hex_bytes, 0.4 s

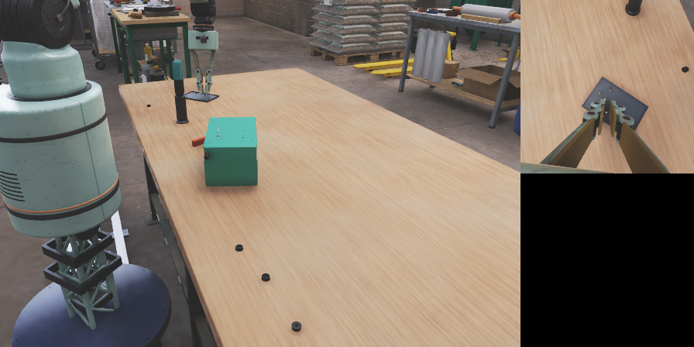R -245 501 1764, -2 97 -23, -100 -2 2, 11. Base. Camera 538, 0 46 89, 100 0 0

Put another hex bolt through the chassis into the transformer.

7EA7FC8547F8801814F02800800800
